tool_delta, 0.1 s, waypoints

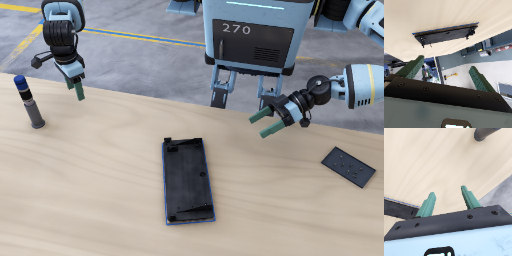R -369 764 892, 0 100 -2, -63 2 78, 62. L 207 796 769, -85 43 -30, 11 -42 -90, 110. Base. Camera 959, 0 72 69, 100 -1 0

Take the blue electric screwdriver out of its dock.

R543555481500500519500 L500500501500501499500 B500500500
